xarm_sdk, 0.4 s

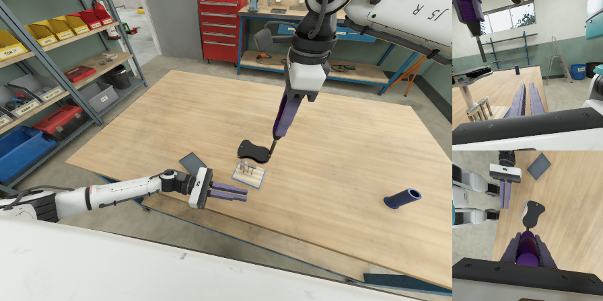R 467 -80 306, 0 -1 -100, 100 0 0, 36. L 341 -10 99, 0 -100 -5, -100 0 0, 11. Base. Head 10 52. Camera 144 13 585, 61 11 -79, 17 -98 0
right.set_servo_cartesian([467.4, -79.5, 305.8, 179.9, 0.5, 89.9])
right.set_gripper_position(242)
left.set_servo_cartesian([341.2, -10.3, 99.0, -178.2, -87.0, -91.8])
left.set_gripper_position(75)
base.move(0.0, 0.0, 0.0)
head.move(10.0, 52.1)

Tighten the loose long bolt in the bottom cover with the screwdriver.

right.set_servo_cartesian([467.4, -78.7, 323.8, 179.8, 0.5, 89.7])
right.set_gripper_position(177)
left.set_servo_cartesian([341.0, -10.1, 98.7, -178.0, -87.0, -92.0])
head.move(9.9, 52.0)
